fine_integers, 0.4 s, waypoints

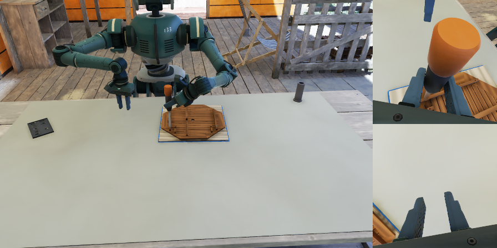R 404 -158 106, 0 -1 -100, -34 -94 1, 30. L 479 59 155, -40 -69 -60, -87 50 0, 29. Base. Camera 1610 95 793, -83 3 -55, 5 100 -1
40386,-15763,10559,30876,-5486,11,3012,47916,5895,15548,11347,-19680,5692,2897,0,0,0

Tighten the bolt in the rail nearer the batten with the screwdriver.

40409,-15793,10571,30933,-5543,-35,3012,47831,5874,14959,11334,-19659,5723,0,0,-41,-1
